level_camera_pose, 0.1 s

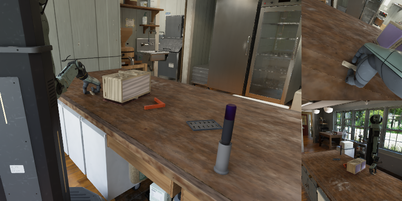R -413 428 1378, -15 97 20, 79 0 61, 14, tips 22 33 129, 23 80 131, 7 53 89, -13 49 80. Base. Camera 425, 1 32 95, 100 -2 0
R397607595485597520579500561014t500500500i500500500m500500500r500500500 B500500500

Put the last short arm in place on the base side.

R397607595485597520579500561008t500505500i501495500
